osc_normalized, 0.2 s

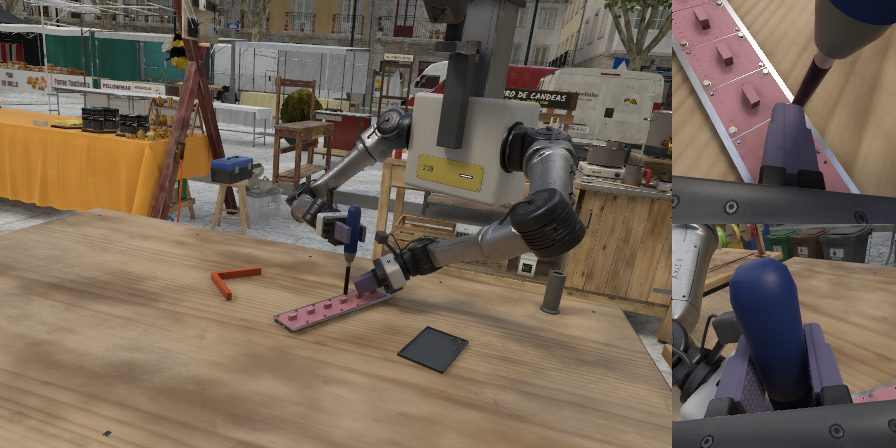R 446 -9 172, 26 96 1, 96 -26 1, 31. L 429 12 45, 66 -57 -48, -65 -76 0, 0. Base. Camera 1240 689 501, -69 -66 -28, -71 70 9

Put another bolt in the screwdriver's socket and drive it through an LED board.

[0.001, -0.012, -0.002, 0.000, 0.000, 0.000, 1.00, 0.000, 0.000, 0.000, 0.000, 0.000, 0.000, 0.99, 0.000, 0.000, 0.000]
